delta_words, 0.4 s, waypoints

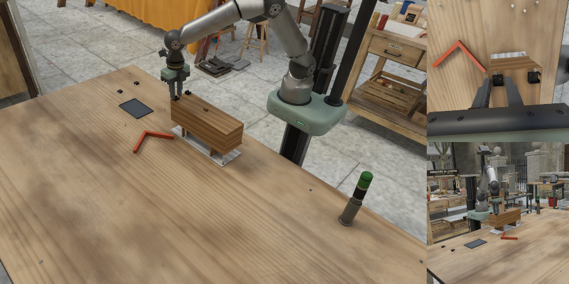R -113 674 1086, 0 100 0, 70 0 72, 25. Base. Camera 1620, 4 65 76, 100 -6 0

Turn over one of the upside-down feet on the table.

R up 22 B500500500
